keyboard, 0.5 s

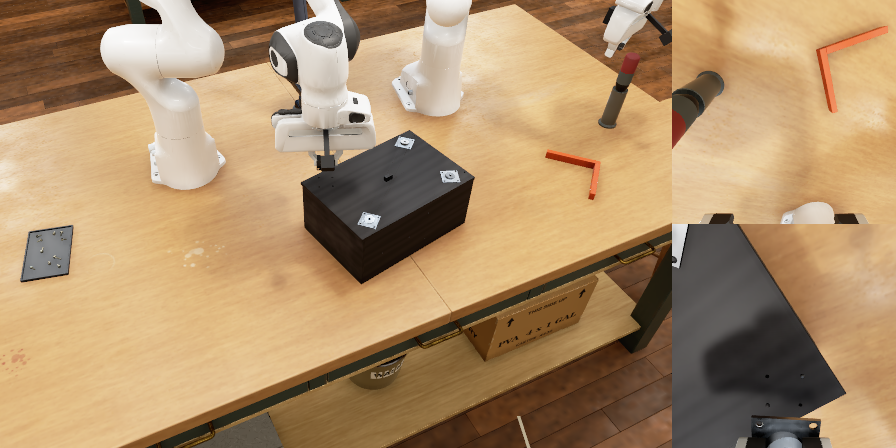R -19 798 977, 0 100 0, -100 0 -6, 20. L 672 739 1328, -18 98 -7, -63 -17 -76, 56. Camera 998, 0 71 70, 100 0 0

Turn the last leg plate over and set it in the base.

R> x6 L> d65 f20 w45 i3 e9 l9
